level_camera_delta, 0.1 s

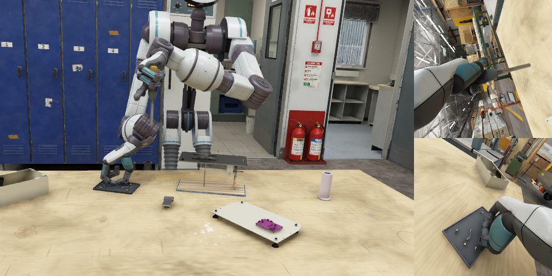R -311 531 1319, 3 99 -11, -96 0 -27, 0, tips 24 49 132, 28 66 134, 9 56 78. L -122 134 1175, 63 41 -66, 71 5 70, 0, tips 85 -118 98, 31 -41 87, 8 -44 69. Base. Camera 532, 2 24 97, 100 -6 0

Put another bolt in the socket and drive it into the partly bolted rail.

R500501500500500500501t500494501i499507500m500500502 L500499500500500500500t499500501i501499495m500496499
